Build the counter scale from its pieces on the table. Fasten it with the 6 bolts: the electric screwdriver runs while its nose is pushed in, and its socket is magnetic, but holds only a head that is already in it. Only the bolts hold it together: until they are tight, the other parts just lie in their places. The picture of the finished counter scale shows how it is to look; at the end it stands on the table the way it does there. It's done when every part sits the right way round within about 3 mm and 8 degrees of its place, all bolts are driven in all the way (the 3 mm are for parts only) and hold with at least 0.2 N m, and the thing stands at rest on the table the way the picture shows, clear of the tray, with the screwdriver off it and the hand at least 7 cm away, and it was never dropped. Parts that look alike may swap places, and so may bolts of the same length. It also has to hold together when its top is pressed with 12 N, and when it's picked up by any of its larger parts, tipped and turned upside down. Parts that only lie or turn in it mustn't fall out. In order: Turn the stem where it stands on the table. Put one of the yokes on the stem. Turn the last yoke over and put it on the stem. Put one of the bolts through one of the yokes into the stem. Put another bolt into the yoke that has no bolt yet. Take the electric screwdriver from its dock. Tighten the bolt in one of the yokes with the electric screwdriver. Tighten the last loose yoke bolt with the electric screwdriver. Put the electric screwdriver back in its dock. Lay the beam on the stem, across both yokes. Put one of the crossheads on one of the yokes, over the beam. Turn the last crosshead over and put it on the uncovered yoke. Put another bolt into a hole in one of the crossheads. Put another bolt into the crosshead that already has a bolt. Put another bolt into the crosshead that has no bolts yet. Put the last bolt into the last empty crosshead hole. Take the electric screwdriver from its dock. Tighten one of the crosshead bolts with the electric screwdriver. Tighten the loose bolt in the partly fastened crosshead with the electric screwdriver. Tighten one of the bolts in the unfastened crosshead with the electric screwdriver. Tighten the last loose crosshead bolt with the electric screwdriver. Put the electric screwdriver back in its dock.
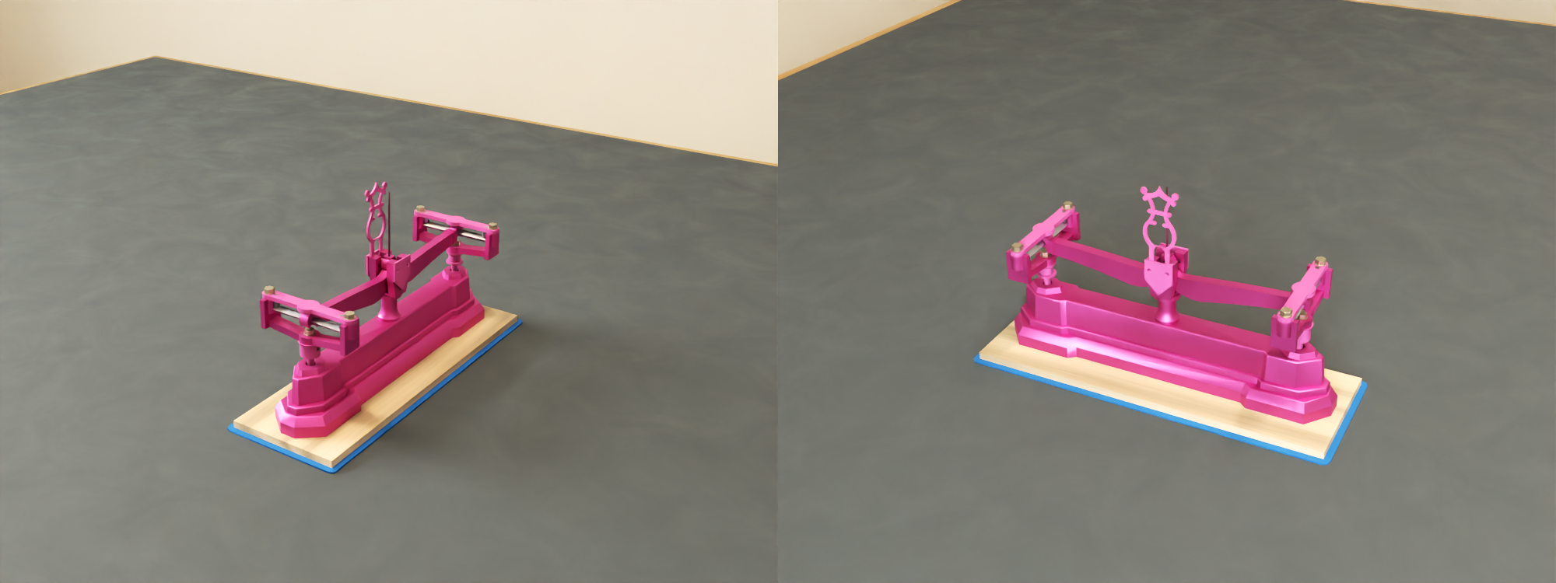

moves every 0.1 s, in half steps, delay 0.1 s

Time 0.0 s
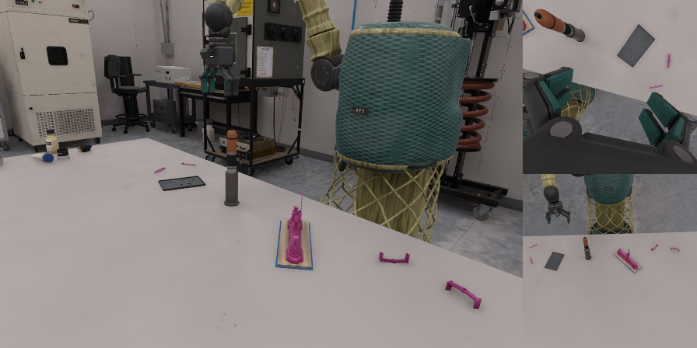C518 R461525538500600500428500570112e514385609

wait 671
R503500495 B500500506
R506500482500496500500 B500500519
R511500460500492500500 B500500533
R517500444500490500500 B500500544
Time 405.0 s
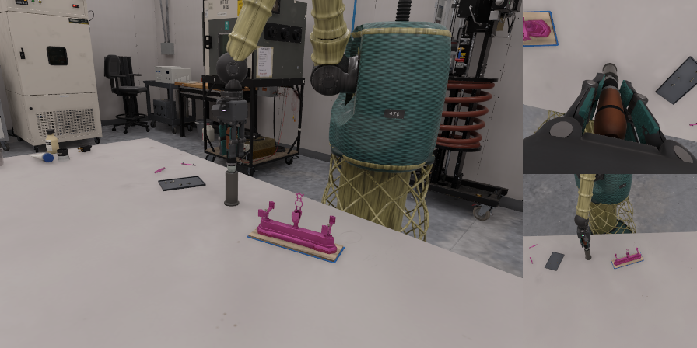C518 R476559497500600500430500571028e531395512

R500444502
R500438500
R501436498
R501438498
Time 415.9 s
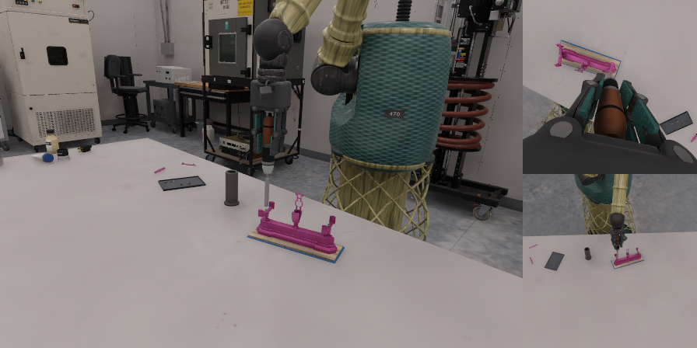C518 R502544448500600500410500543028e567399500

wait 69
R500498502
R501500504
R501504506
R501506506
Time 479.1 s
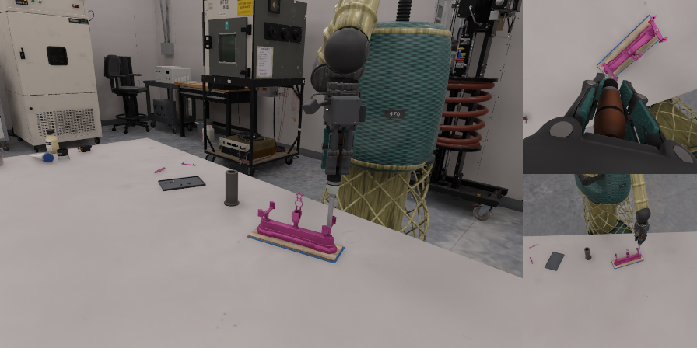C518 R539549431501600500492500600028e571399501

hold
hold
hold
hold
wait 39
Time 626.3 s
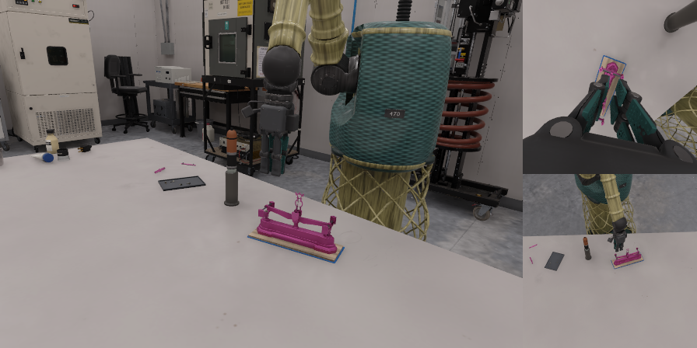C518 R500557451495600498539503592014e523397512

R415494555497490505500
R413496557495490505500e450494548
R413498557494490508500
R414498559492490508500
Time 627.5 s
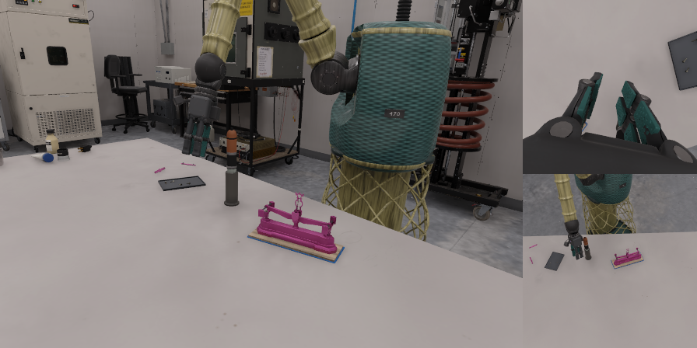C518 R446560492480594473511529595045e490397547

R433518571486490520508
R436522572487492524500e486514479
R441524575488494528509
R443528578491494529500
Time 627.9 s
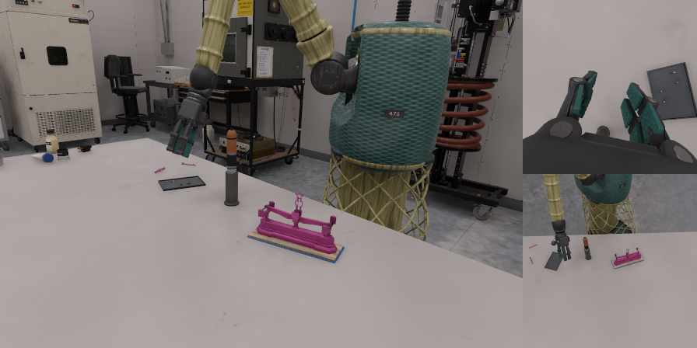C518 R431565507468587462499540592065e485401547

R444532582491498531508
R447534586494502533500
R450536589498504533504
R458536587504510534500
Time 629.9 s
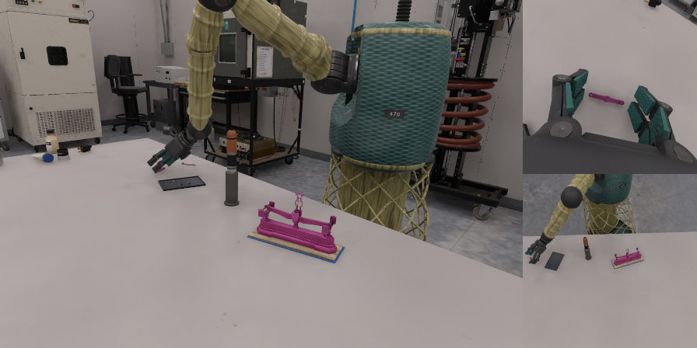C518 R399594566428566523530500595078e466454496

hold
R500500500
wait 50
R500500502
R499502502
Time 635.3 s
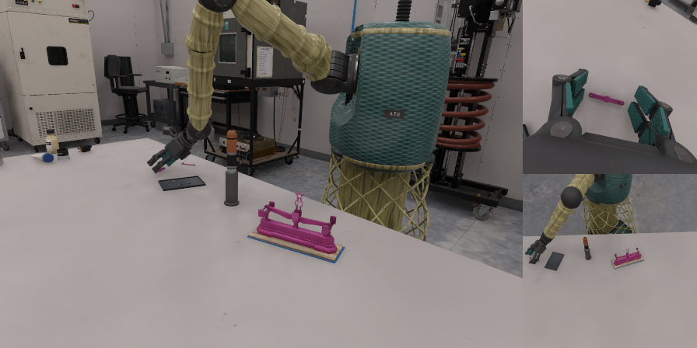C518 R399595567428566523530500595078e466454496

R495504503
R493506504
R493506504
R495506503
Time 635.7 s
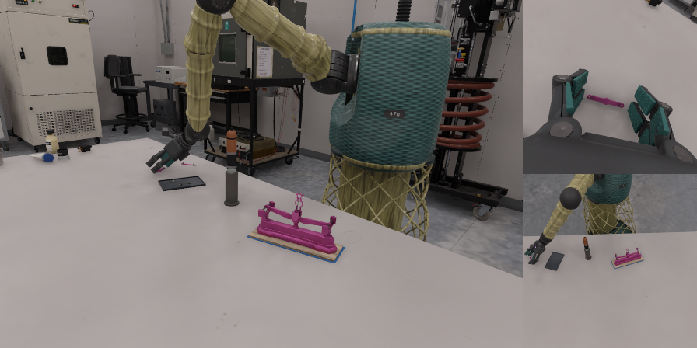C518 R397596567428566523530500595078e465455497

R496504501
hold
R500500500
R500500502500500502484
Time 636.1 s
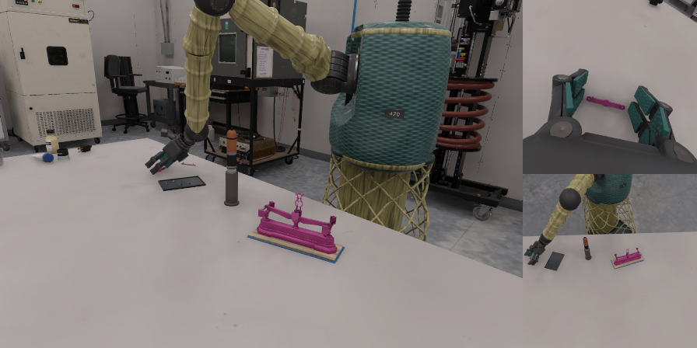C518 R396597567428566523530500595078e464456497

hold
R502498500
hold
hold
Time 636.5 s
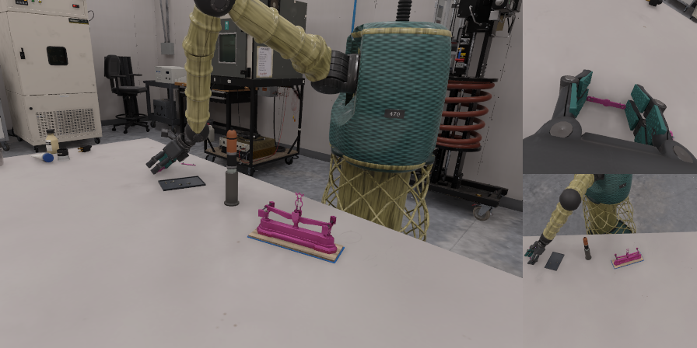C518 R397597568428565523530500595067e464456497

R500500500500498500494
hold
R500498500
R500496500
R500490500
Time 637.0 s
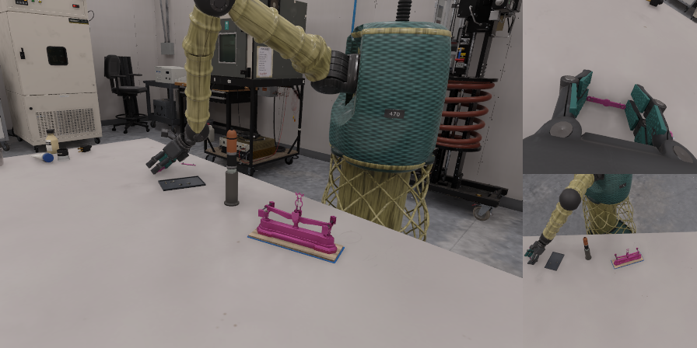C518 R396597568428565522530500596067e464456497

R500484500
R502478500
R501478498
R501482498
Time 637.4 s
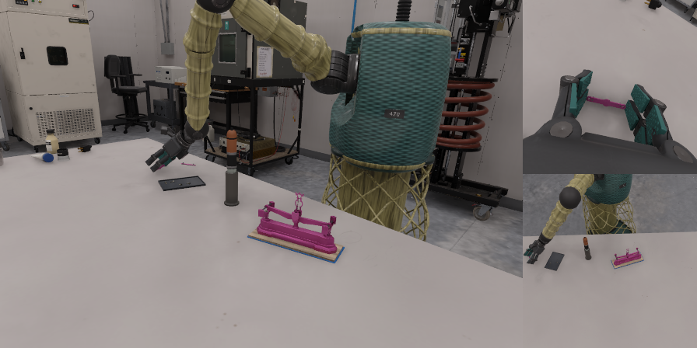C518 R396593567428565522529500596067e466452498

R500488502
R500494502
hold
hold
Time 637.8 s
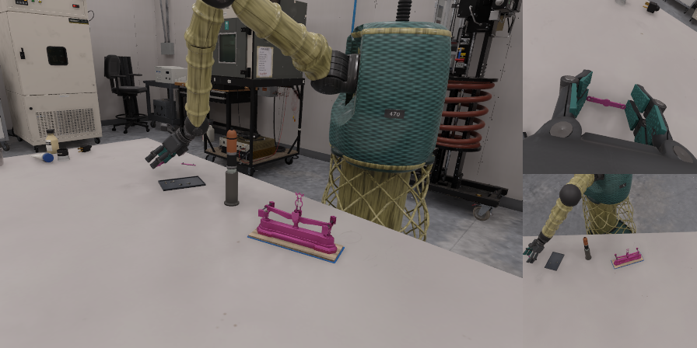C518 R396591567428565522529500596067e466451498

hold
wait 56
R503496495500502498500
R509494487499502496500
R515490471499504494500
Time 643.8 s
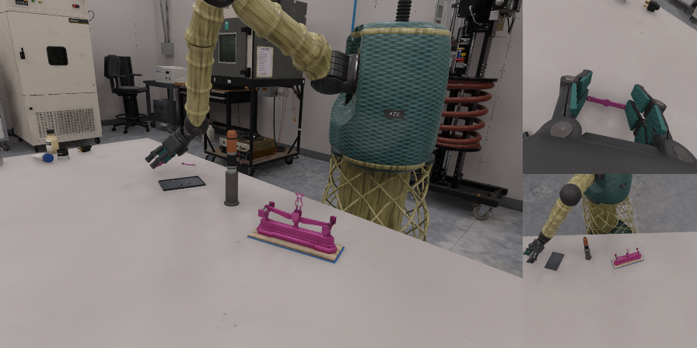C518 R397591566429566523530500595067e468450498

R524486455497506488500
R531482436496506483500
R540478420493508481500
R545476410493510479500
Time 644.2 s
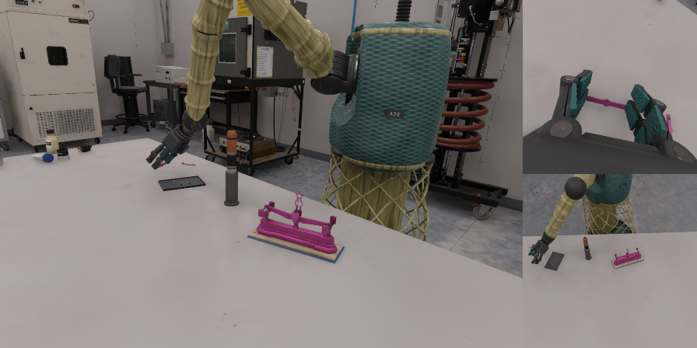C518 R403587553438575524535500594067e478440494

R544478406494510477500
R542480407492510477500
R545484408492510477500
R547486408490508478500
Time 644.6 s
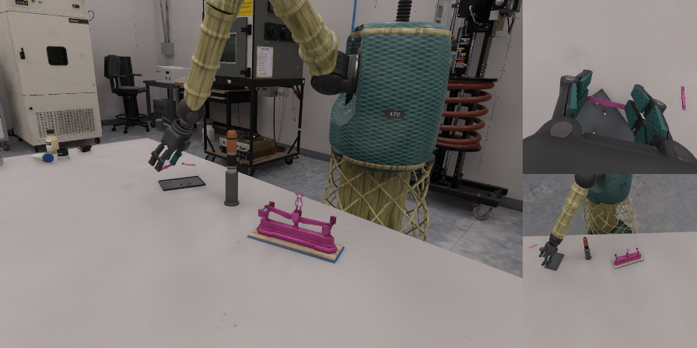C518 R414583533453585524542498591067e493430490

R548486405490508478500
R551486409491508480500
R554486410491506480500
R556488412489506480500
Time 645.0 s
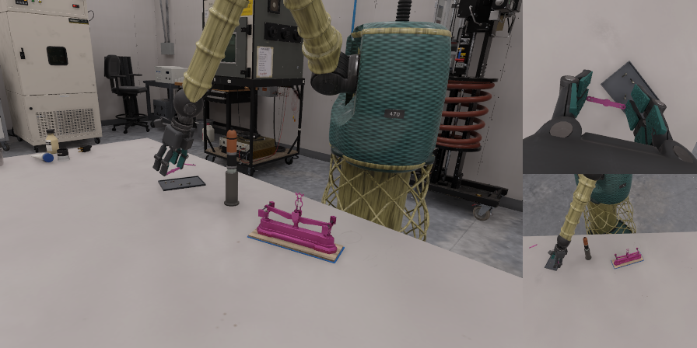C518 R425580512468592520547497588067e503423489

R559490415489506480500
R562492418489506482500
R564494420490504484500e516476515
R569494421490502484500
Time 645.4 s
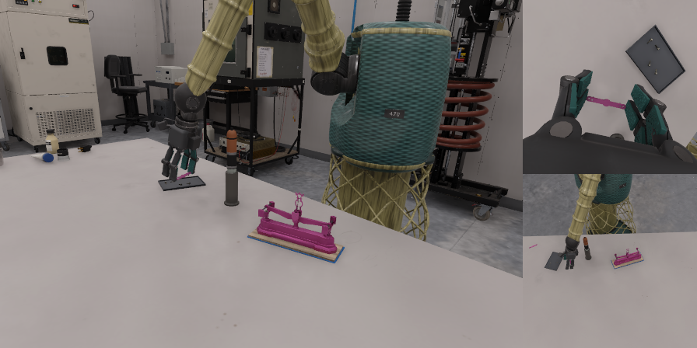C518 R439579494481597514550497587067e510418491

R572492424490502484500
R577492429490502486500
R580492432489500488500
R579492439491500490500
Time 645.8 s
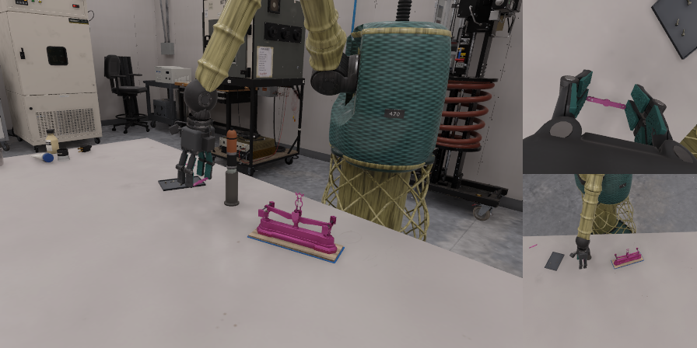C518 R455577478490599508550498586067e515414492

R580490441491500490500
R582490440492500492500
R585492443494498491500
R587492445494498493500
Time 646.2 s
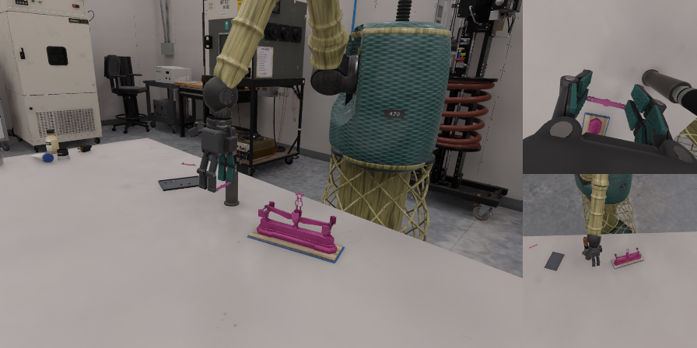C518 R473575466496600503550499587067e524411492

R588492447495498495500
R587496451495498497500
R580500457497498497500
R565504465
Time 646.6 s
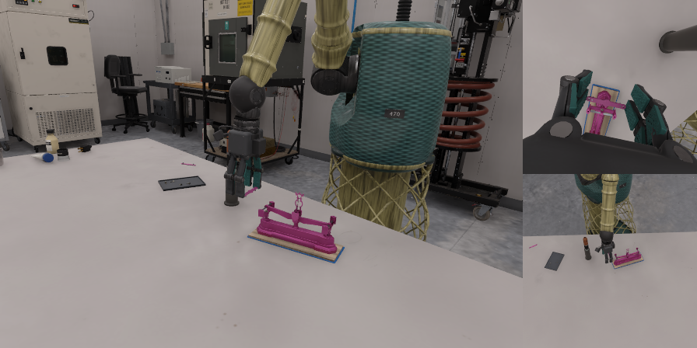C518 R492574455498600500549501587067e536409490

R544512477
R526514487498500499500
R511512495
R502508501
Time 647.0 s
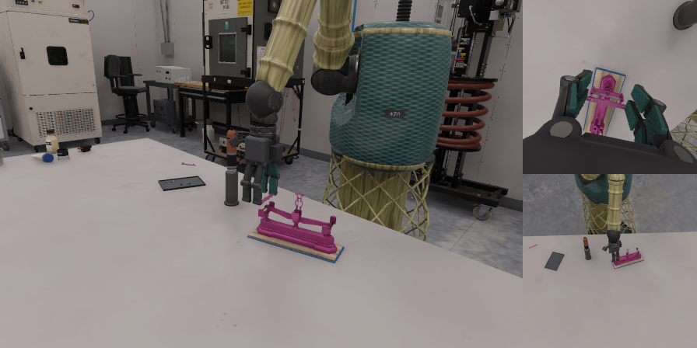C518 R499577452499600499549501587067e538411487

R500504500
hold
R500500500
hold
hold
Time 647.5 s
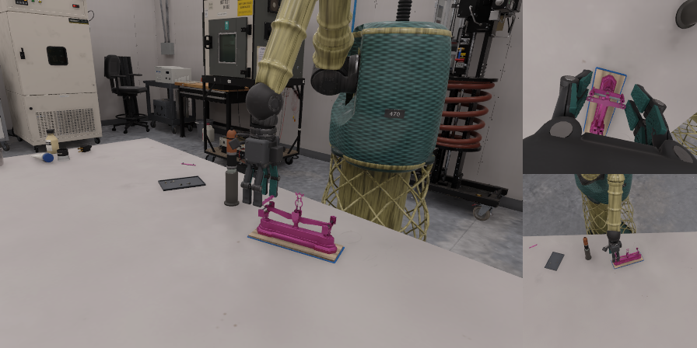C518 R498577452499600499549501587067e538411487

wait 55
R500502500
R500504500
R500506500
R500506502
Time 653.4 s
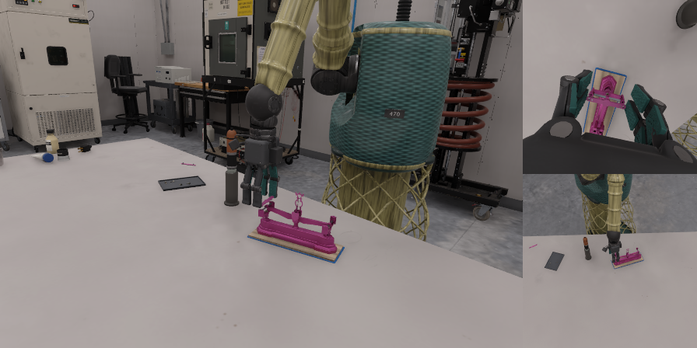C518 R498578452499600499549501587067e537412487

R500506502
hold
R500502500
R500500500
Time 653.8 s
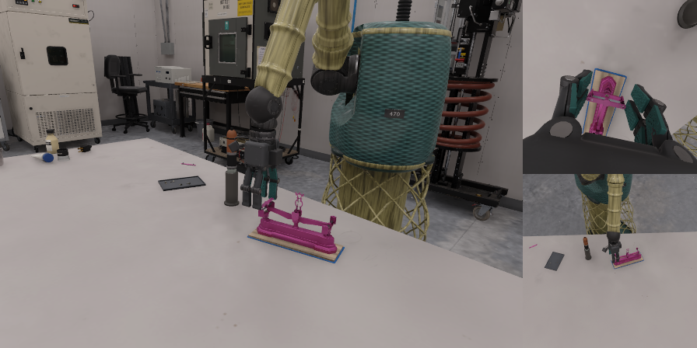C518 R498579452499600499549501587067e536412486

hold
hold
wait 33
R500500500496498501500
R502500500495498503500
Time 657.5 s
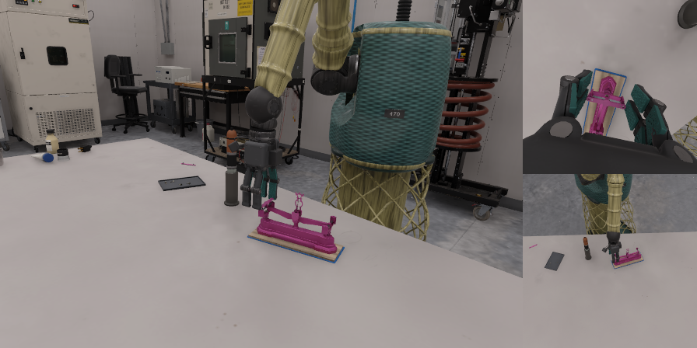C518 R498579452499600498548502588067e535412487

R502498500495500503500
R502498500495500503500
R500502500
R498504500498500500500
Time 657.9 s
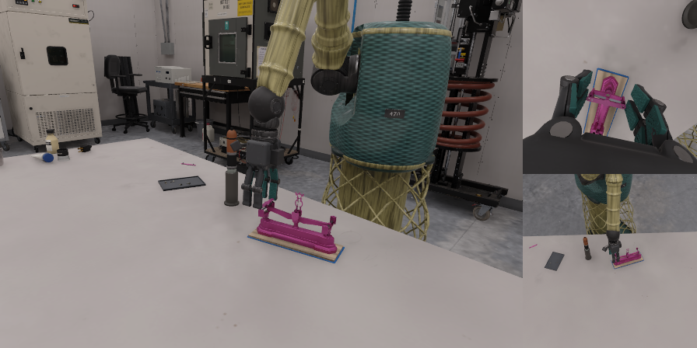C518 R498579452497600494548507588067e534411488

hold
R502500501
R503500503
R500502502504502499500
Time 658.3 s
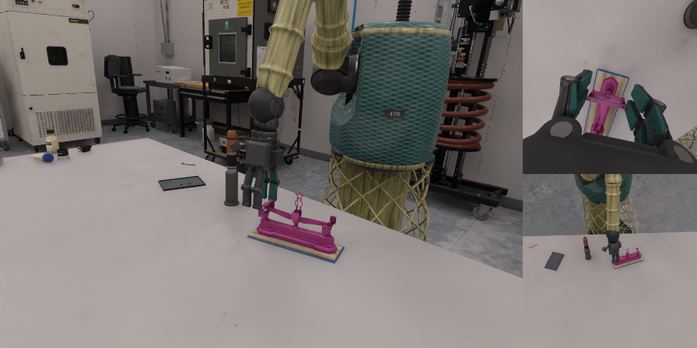C518 R498580452497600494548507588067e533411488

R500502500505500497500
R502502500507500496500
R500502500
R500502500
